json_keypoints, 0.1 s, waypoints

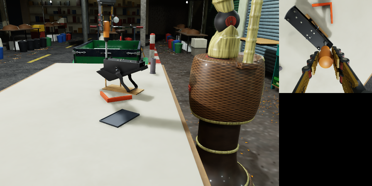R 677 13 346, 5 -1 -100, 91 41 4, 36. Base. Camera 456 1288 400, 3 -95 -31, -100 -3 1
{"arm": {"points": [671.0, 14.5, 466.3, 651.0, 1.4, 345.4, 702.1, 24.4, 347.4]}, "base": [0.0, 0.0, 0.000]}

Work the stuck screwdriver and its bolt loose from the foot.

{"arm": {"points": [668.0, 15.1, 450.0, 650.8, 5.7, 329.9, 687.7, 22.2, 330.1]}, "base": [-0.1, -0.9, 0.000]}
